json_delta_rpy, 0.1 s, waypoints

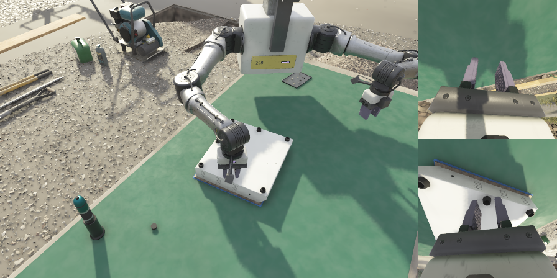R 673 -250 101, -1 -1 -100, 1 -100 1, 30. L 460 299 168, 1 0 -100, -34 94 0, 36. Base. Camera 1295 -343 878, -71 2 -70, 4 100 -1

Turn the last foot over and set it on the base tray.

{"right": {"position": {"x": 7.5, "y": -15.1, "z": 8.0}, "rotation": {"roll": -1.2, "pitch": 8.1, "yaw": 21.6}, "grip": 0.35}, "left": {"position": {"x": 0.3, "y": 0.4, "z": 0.0}, "rotation": {"roll": -0.8, "pitch": 0.0, "yaw": -0.1}, "grip": 0.40}, "base": {"forward": -0.1, "left": -0.1, "turn_left": 0.0}}
